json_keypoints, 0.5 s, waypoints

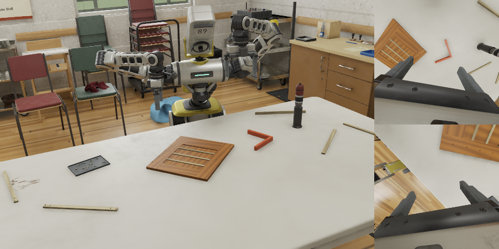R 320 -240 167, 0 0 -100, 99 -17 0, 110. L 435 115 311, 1 1 -100, -4 100 1, 110. Base. Camera 1919 -300 734, -91 11 -39, 14 99 -5
{"right": {"points": [320.1, -240.0, 286.8, 255.8, -229.0, 166.9, 383.9, -251.1, 166.7]}, "left": {"points": [433.5, 114.2, 430.8, 432.1, 180.1, 311.3, 437.0, 50.2, 310.4]}, "base": [0.0, 0.0, 0.000]}

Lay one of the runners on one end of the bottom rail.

{"right": {"points": [320.4, -240.3, 286.3, 256.0, -228.7, 166.5, 384.2, -250.0, 166.0]}, "left": {"points": [454.8, 198.3, 383.0, 426.5, 256.1, 262.6, 500.7, 149.3, 264.2]}, "base": [-0.1, 0.0, 0.000]}
